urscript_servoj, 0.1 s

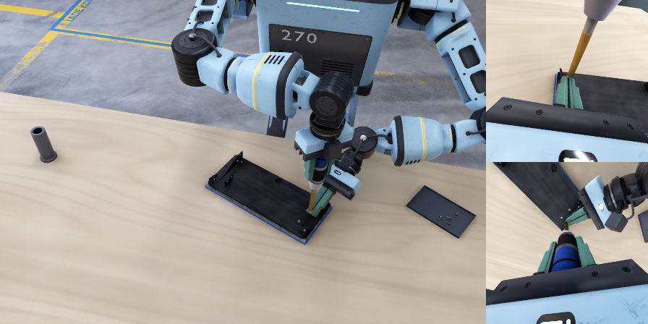R joints 107 3 -85 82 -96 95 41, 478 53 211, 1 0 -100, -61 80 -1, 35. L joints 68 40 -92 118 -15 -53 -100, 465 61 57, 76 -44 -49, -50 -87 0, 2. Torso joints 446. Base. Camera 1185 43 959, -67 -15 -72, -23 97 1
servoj([1.8709, 0.0544, -1.4764, 1.4298, -1.6736, 1.6506, 0.7142]) # right
rq_move(174) # right
servoj([1.1865, 0.7042, -1.6098, 2.0591, -0.2694, -0.9168, -1.7451]) # left
rq_move(251) # left
set_torso([0.446])
set_base([0.000, 0.000, 0.0000])

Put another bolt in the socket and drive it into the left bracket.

servoj([1.8735, 0.0553, -1.4809, 1.4342, -1.6698, 1.6454, 0.5613]) # right
rq_move(197) # right
servoj([1.1855, 0.7047, -1.6089, 2.0608, -0.2726, -0.9171, -1.7442]) # left
rq_move(249) # left
